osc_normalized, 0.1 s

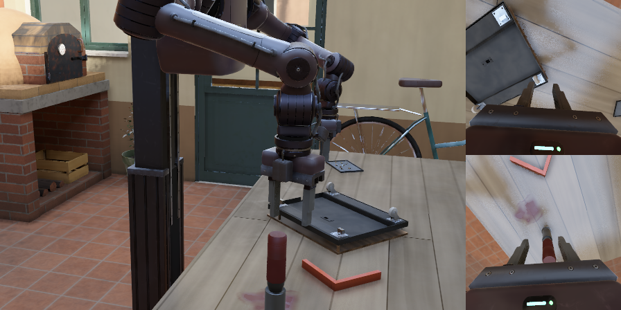R 371 -473 988, 0 0 -100, 93 -37 0, 60. L 353 239 920, 0 0 -100, -26 97 0, 38. Base. Camera 531 -1446 1367, -26 93 -26, 96 28 1

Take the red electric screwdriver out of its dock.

[-0.018, -0.094, 0.029, 0.002, 0.000, -0.071, -0.09, 0.000, 0.000, 0.000, 0.000, 0.000, 0.000, 0.31, 0.000, 0.000, 0.000]
